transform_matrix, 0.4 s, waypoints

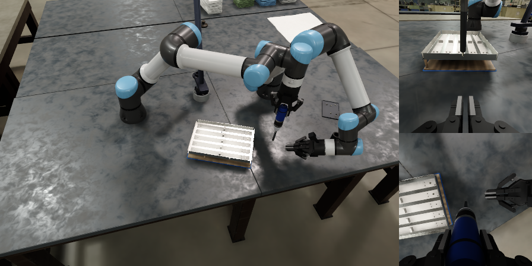R 506 226 293, 1 -1 -100, 60 80 -1, 38. L 546 310 65, -46 -82 -33, -88 48 4, 6. Camera 1227 -321 1076, -65 16 -74, 24 97 0
right matrix: -0.800 0.600 0.007 0.506 0.600 0.800 -0.014 0.226 -0.014 -0.007 -1.000 0.293; gripper: 0.038
left matrix: -0.123 -0.878 -0.463 0.546 -0.306 0.477 -0.824 0.310 0.944 0.040 -0.327 0.065; gripper: 0.006

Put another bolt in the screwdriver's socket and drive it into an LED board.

right matrix: -0.821 0.571 0.007 0.445 0.571 0.821 -0.011 0.131 -0.012 -0.005 -1.000 0.300; gripper: 0.000
left matrix: 0.126 -0.904 -0.409 0.474 -0.652 0.236 -0.721 0.379 0.748 0.357 -0.559 0.069; gripper: 0.008
